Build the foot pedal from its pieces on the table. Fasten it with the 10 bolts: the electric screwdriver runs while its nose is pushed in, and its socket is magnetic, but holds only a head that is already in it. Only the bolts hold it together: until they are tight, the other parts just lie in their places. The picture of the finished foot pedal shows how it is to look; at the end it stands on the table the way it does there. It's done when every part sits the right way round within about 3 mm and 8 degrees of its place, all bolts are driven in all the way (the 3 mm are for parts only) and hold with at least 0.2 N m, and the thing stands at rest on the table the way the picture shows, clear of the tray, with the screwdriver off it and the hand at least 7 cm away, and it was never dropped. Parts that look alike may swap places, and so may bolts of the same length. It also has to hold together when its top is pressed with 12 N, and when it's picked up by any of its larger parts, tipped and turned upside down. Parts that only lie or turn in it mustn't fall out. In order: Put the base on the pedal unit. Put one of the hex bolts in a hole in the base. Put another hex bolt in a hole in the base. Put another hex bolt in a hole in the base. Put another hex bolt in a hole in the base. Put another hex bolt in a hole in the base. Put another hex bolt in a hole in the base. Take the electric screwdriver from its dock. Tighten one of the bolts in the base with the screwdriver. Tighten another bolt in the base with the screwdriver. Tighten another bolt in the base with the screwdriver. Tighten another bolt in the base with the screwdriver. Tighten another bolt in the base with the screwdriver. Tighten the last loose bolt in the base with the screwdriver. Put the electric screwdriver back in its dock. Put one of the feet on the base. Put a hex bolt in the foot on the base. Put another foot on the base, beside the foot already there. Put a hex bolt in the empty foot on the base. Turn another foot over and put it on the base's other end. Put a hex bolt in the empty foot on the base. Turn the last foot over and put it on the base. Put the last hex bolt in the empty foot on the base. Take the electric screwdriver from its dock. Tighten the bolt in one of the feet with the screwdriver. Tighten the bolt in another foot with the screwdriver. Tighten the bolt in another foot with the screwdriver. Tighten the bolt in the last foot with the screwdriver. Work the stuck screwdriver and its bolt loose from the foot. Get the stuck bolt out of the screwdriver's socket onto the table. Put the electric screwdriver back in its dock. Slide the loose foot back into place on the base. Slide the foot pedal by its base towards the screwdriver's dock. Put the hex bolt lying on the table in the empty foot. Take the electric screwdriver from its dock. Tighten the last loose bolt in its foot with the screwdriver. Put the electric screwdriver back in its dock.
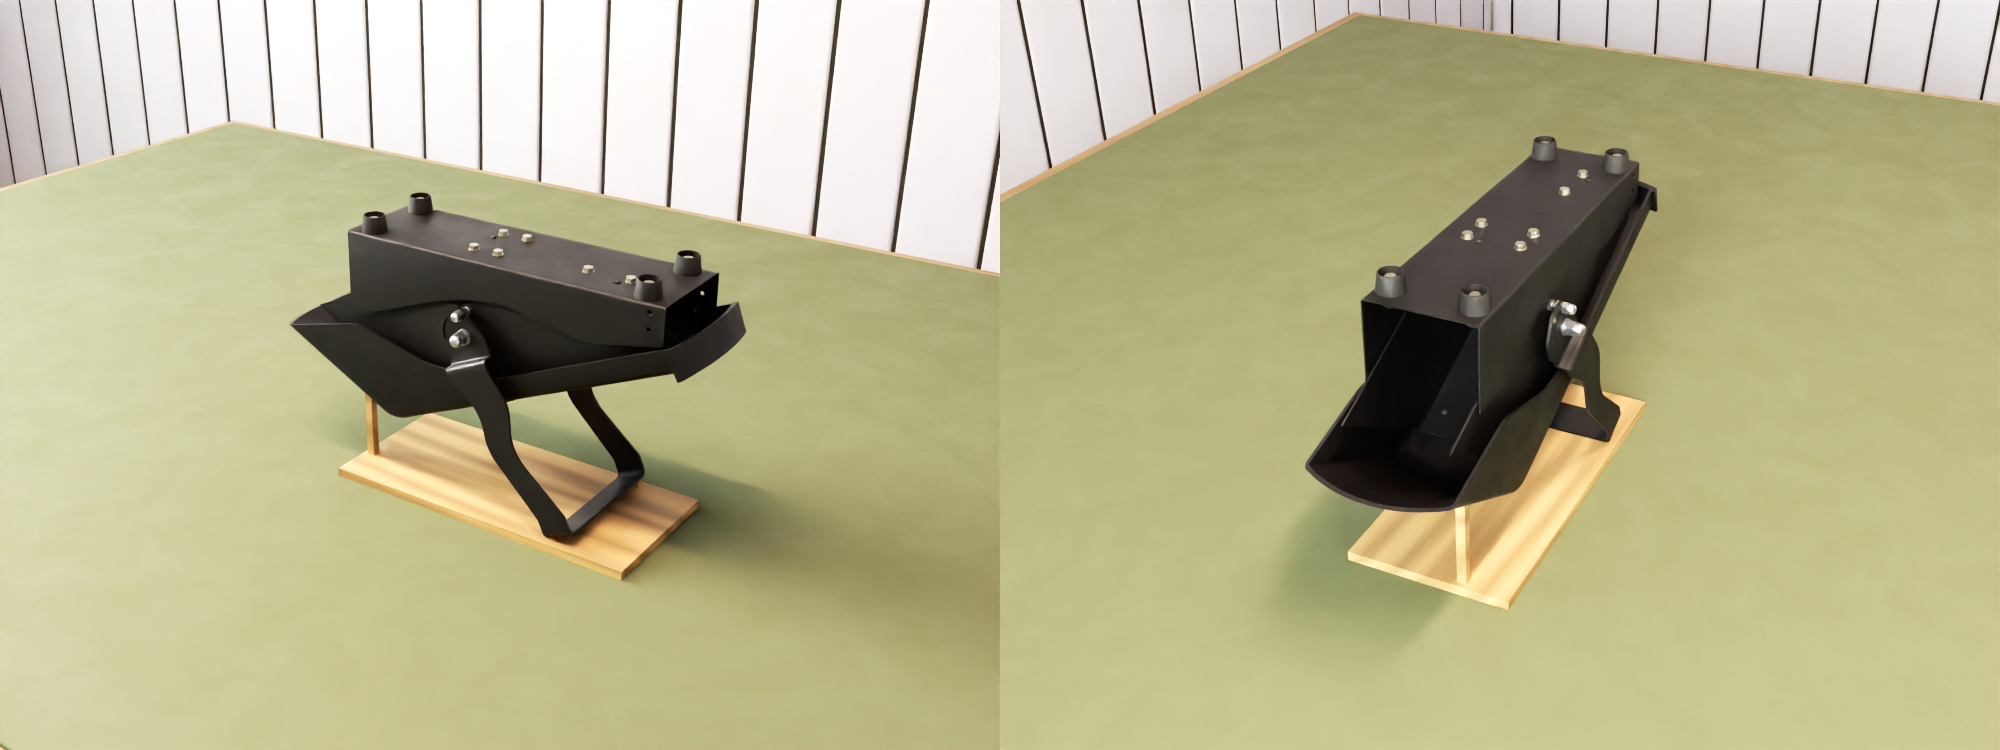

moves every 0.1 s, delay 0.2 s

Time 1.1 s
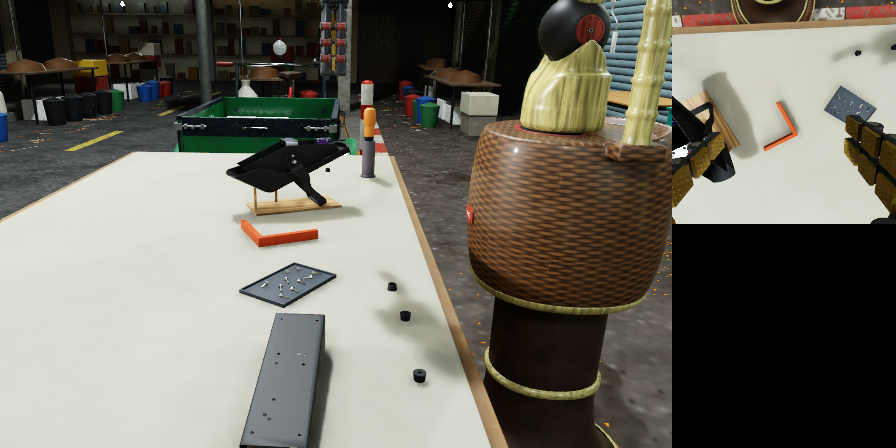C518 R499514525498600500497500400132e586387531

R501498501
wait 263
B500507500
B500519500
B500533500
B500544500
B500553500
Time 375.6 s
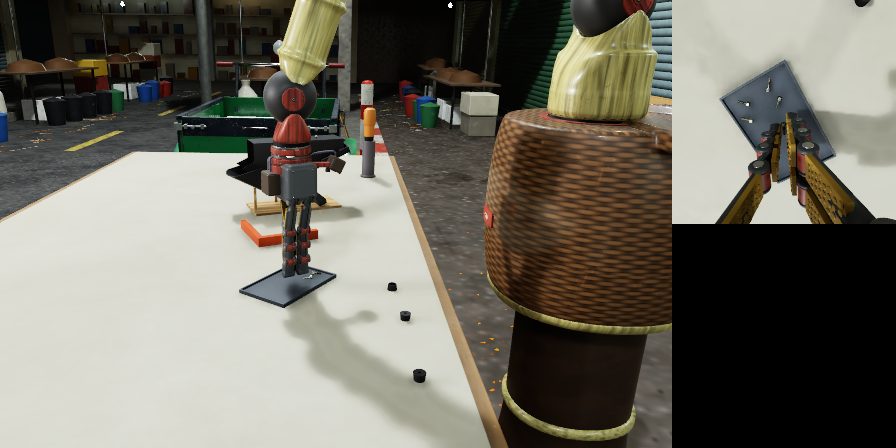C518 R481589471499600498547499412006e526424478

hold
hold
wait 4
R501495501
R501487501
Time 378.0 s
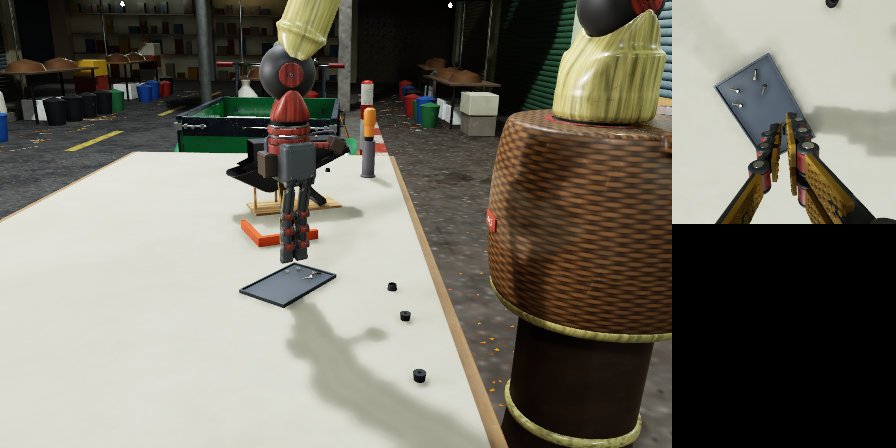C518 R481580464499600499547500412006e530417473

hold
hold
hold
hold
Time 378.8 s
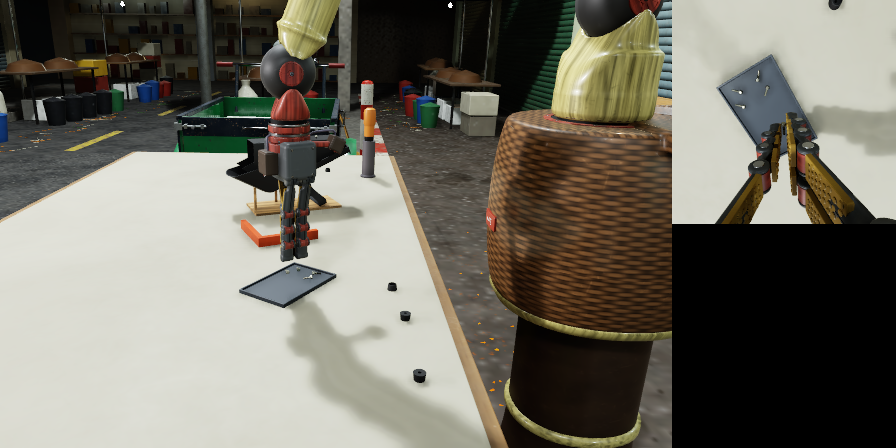C518 R481580465499600498547499412006e530417473

R501497502500502500500
R501495506500507500500
R501493513500514500500
R501494519500523500500
R502495525500531500500
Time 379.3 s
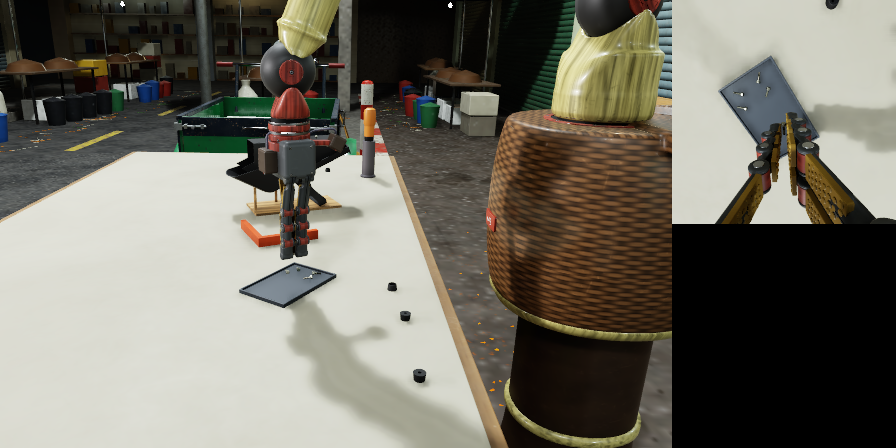C518 R481579467499600499542499409006e530417474

R502497530500537500500
R501498532500540500500
R501499532500541500500
R501498532501541500500
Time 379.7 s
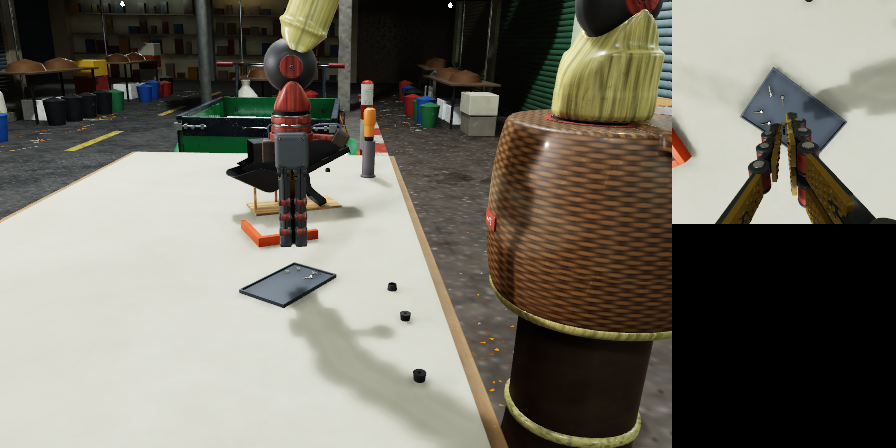C518 R482578477498600499499499400006e531415480

R502497532501542500500
R503497531501542501500
R504498531501542501500
R504499531501541500500
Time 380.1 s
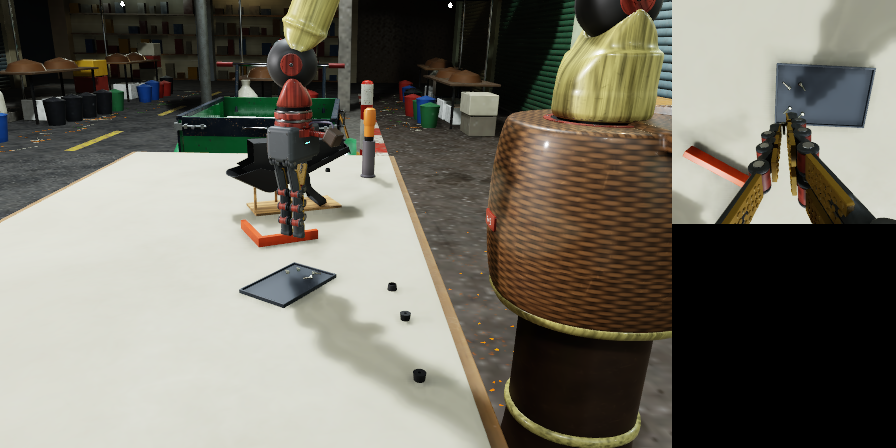C518 R483578489498600500444499417006e531415488

R504499531500541500500
R504499531500541500500
R504500530500542500500
R504501530501542500500
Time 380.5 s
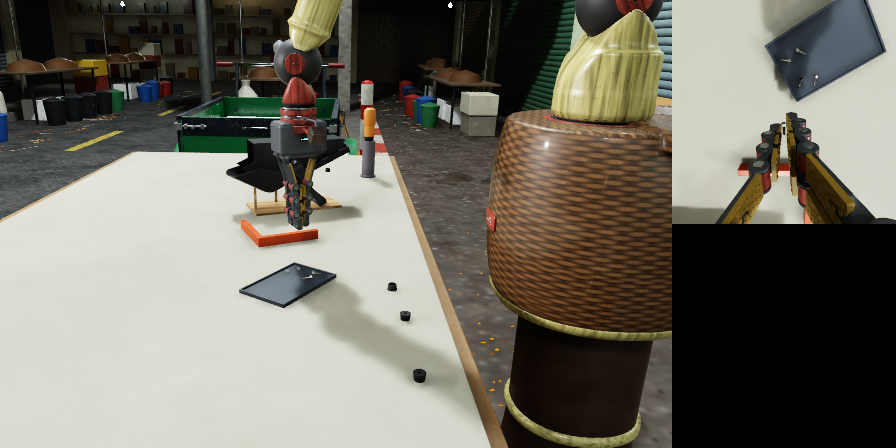C518 R485578500498600502408499460006e531414495

R504503530501542500500
R504503530501541500500
R503504529500541500500
R503504528500541500500
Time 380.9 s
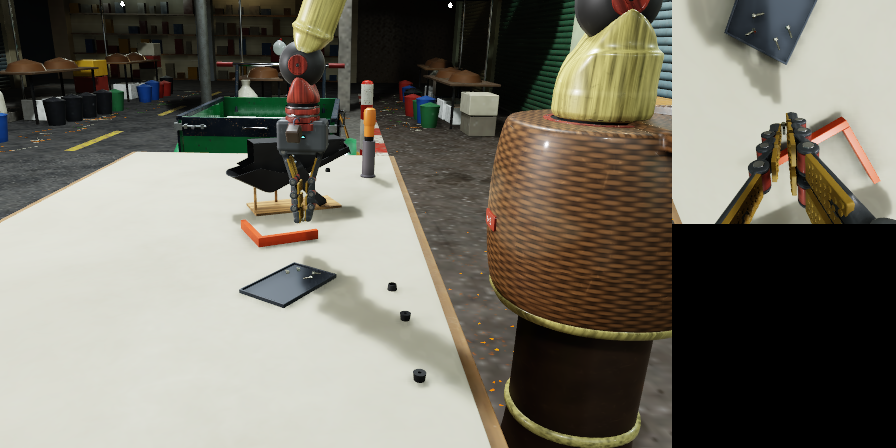C518 R486579510500600503402499518006e532415503

R503504526501540500500
R503505522501535500500
R502508517501528501500
R502509512501519501500
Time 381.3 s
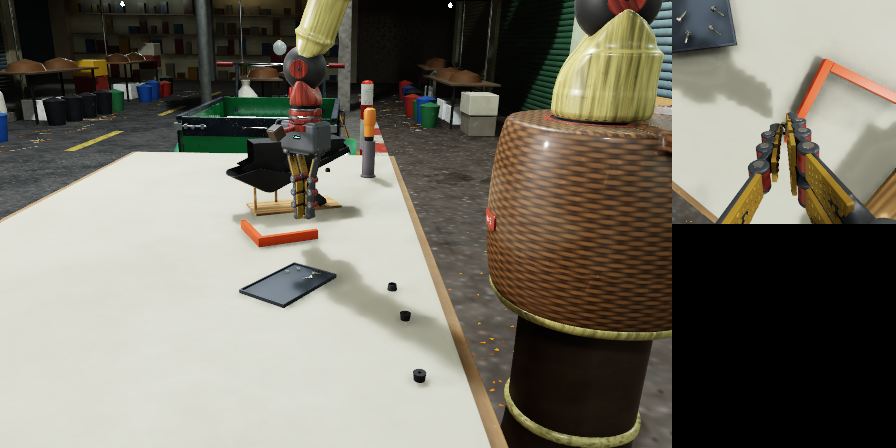C518 R486581520502600502426500567006e532417510

R502509507501510500500
R501505503500504500500
hold
hold
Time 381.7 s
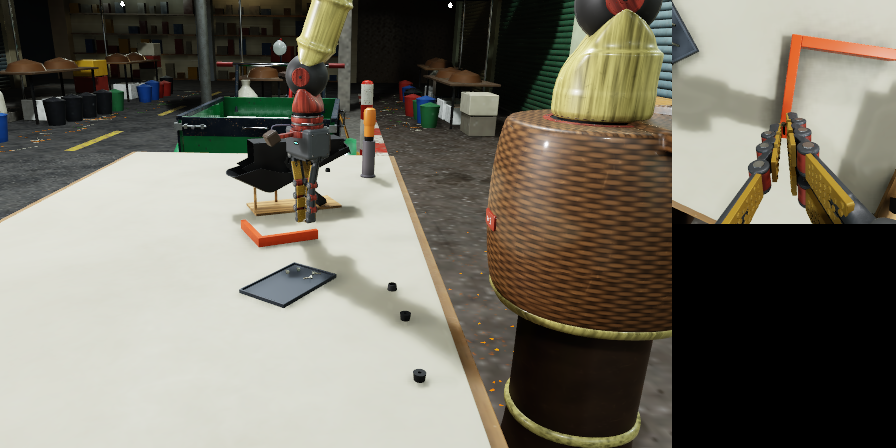C518 R486585525502600503443499582006e531421514

hold
hold
hold
hold
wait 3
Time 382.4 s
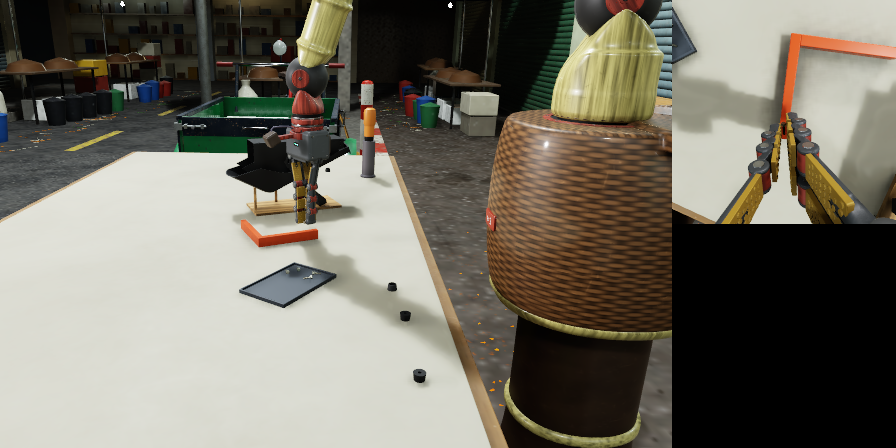C518 R486586525502600502444499583006e530421514

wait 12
R500499499
R497501498
R495503497
R493504496
R493504496
R493504496500499501500
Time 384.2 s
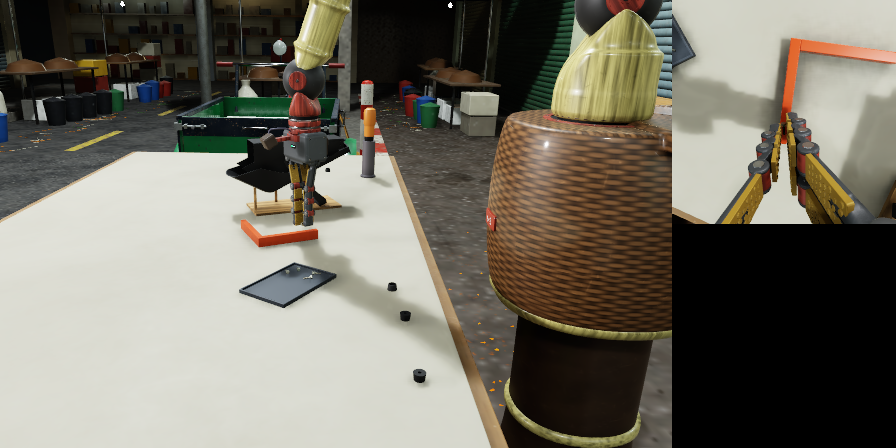C518 R485587524502600502444499583006e529422514

R494504497
R497504498
R499502499
R501500499
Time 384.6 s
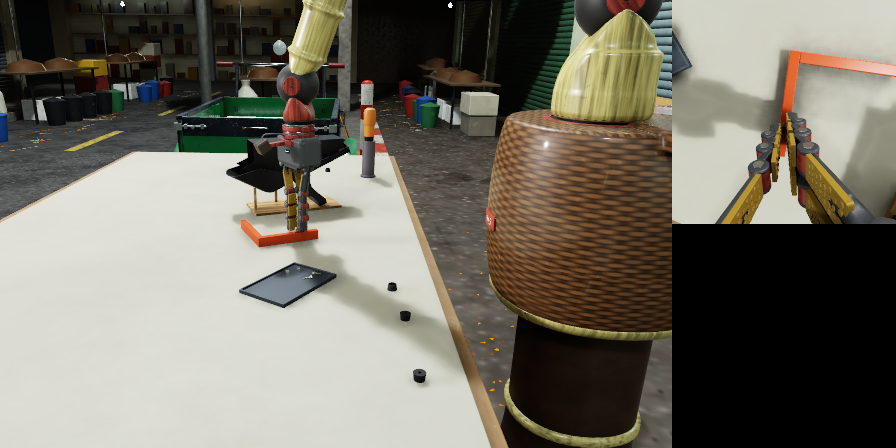C518 R482589523502600502443499582006e527425513

hold
hold
hold
hold
hold
hold
R501499500
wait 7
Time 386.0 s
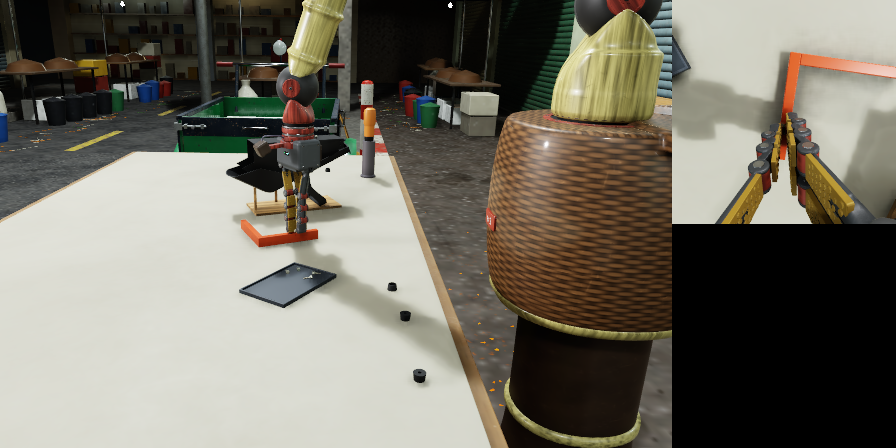C518 R481590522501600502443499582006e527426513

hold
hold
hold
hold
R501500500500500500514
R501500500500500500505
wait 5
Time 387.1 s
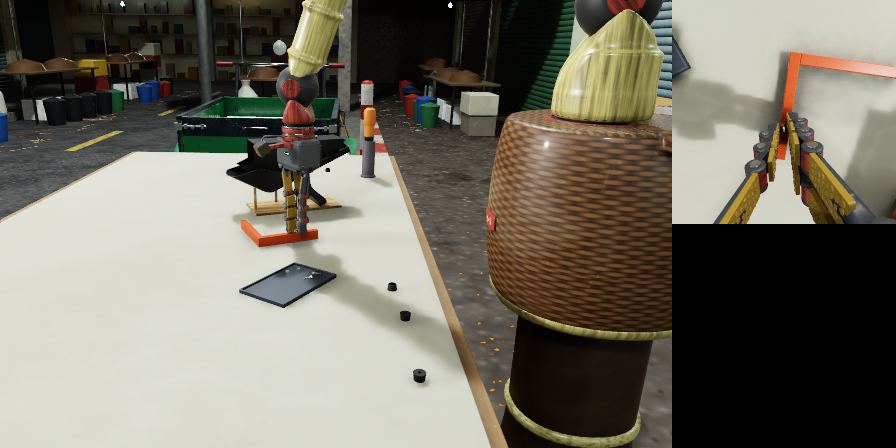C518 R482590522501600502443499582011e527426513

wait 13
R501499500
R501497500
R501494499500499500500
R501491499500494500500
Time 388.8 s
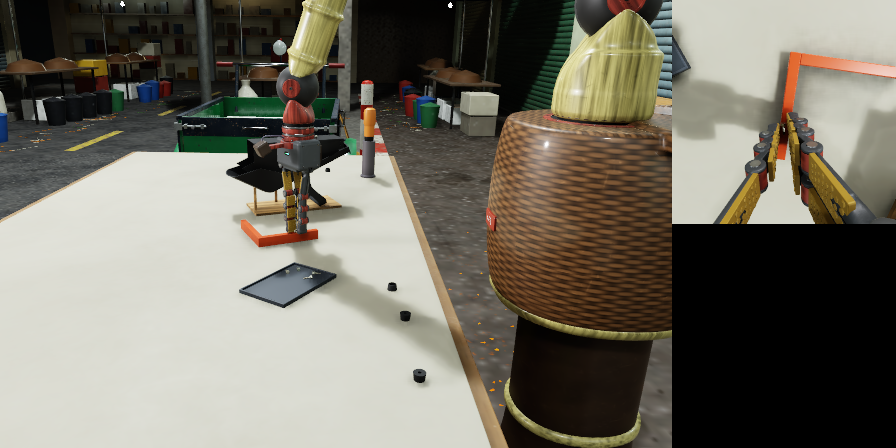C518 R482590522501600502443499582011e527426513

R502489500500488501505
R503491500499478501500
R504495499499468501500
R504497499498461501500
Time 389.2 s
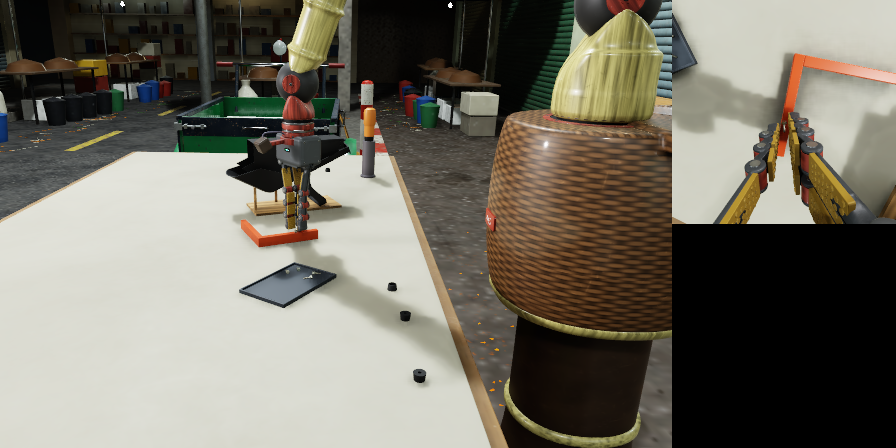C518 R482588522501600502437499577011e528424512

R504497499498459501505
R504497500498459501497
R504497500498458501500
R505498500497458500500
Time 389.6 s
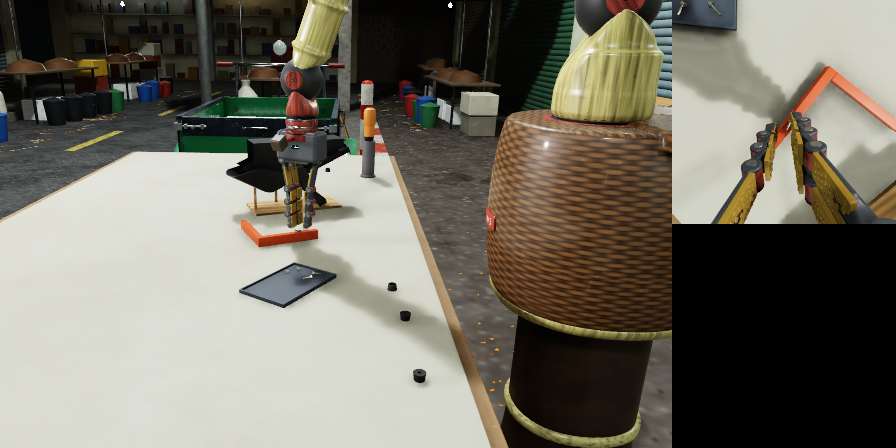C518 R484586523499600500408499539016e529422513

R504498501497458500506
R504498501497458499500
R504498501498458499500
R504497501498458499500
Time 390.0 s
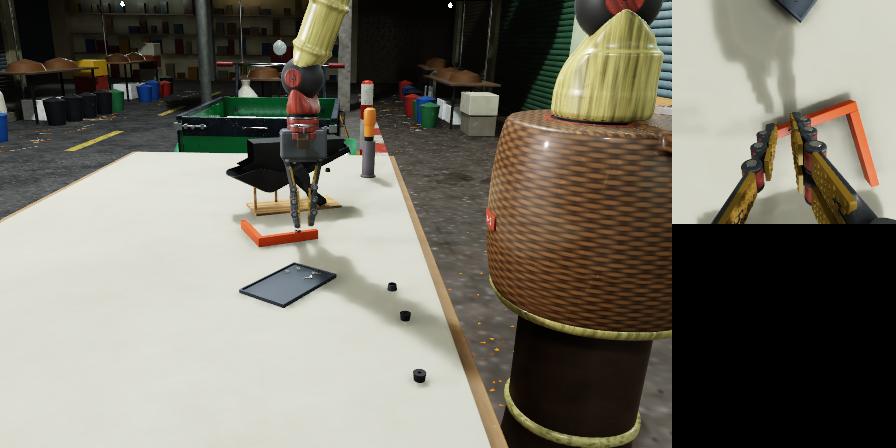C518 R486586524500600496402499482016e530423515

R504498501498458499515
R504498502498458498500
R503498502499459498500
R502497502499459497500
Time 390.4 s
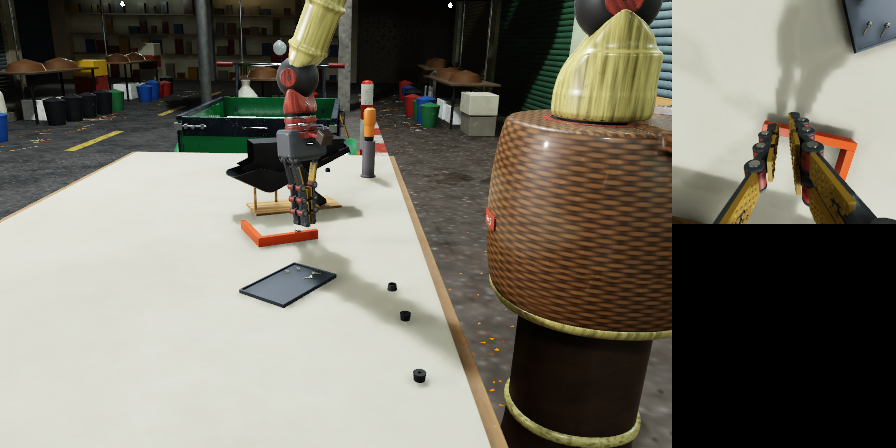C518 R487586526504600493428499431012e530424515

R501498501499459494500
R500499501499459488491
R498500501499459483500
R497500500502460478500
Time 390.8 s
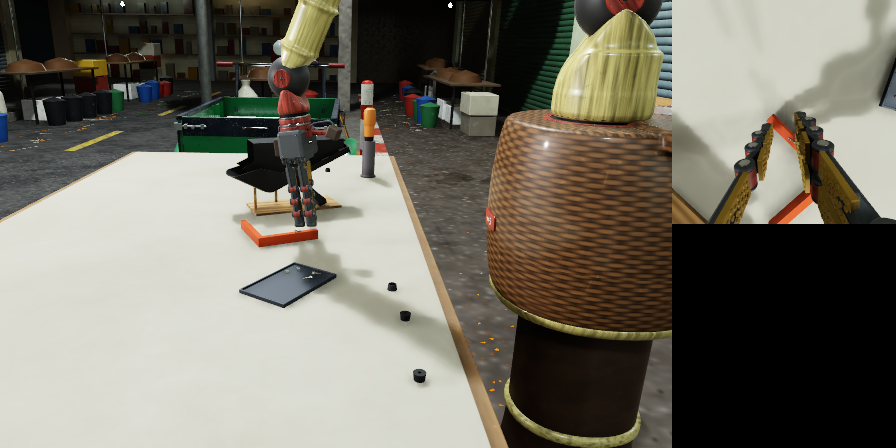C518 R487585527512599496477499403028e528426514

R498500499506462475500
R498500498510467474500
R498501498513474475500
R498501498514484476500
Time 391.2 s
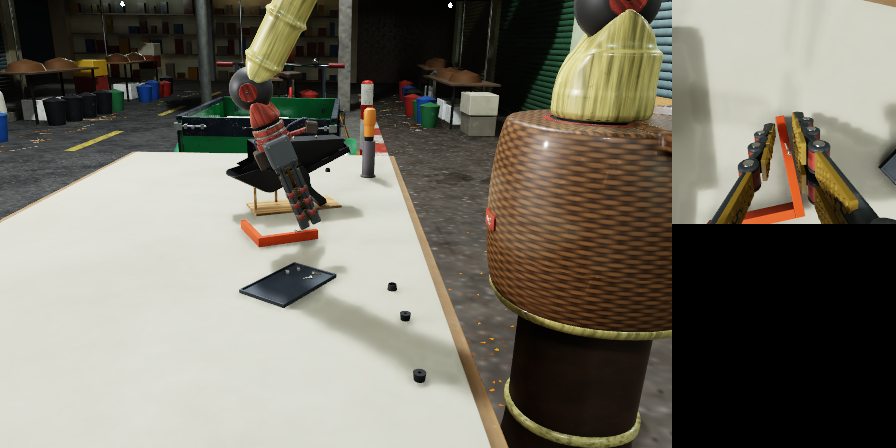C518 R484586528538592511531498405016e518436507

R499501498515492477500
R498502498516498478500
R499504498516499478500
R499504498516500478500
